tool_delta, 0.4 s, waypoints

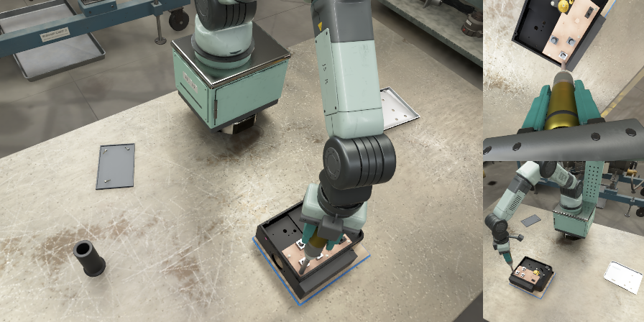R 187 595 284, 1 100 -3, 96 -2 -27, 33. Camera 829, 6 80 60, 100 -8 0

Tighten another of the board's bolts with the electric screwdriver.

R495502502502503500490
